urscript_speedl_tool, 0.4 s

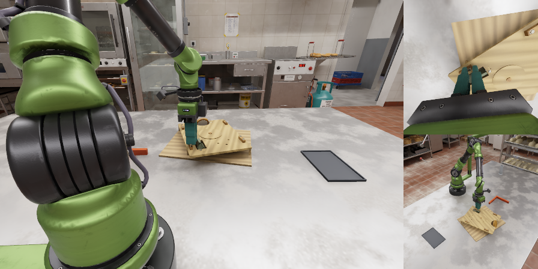R -34 256 512, 1 100 0, 16 0 99, 11. Camera 314, -1 43 90, 100 1 0

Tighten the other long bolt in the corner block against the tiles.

speedl(in_tool([0.003, 0.005, -0.002, -0.01, 0.00, -0.95]), a=5)
rq_move(225)
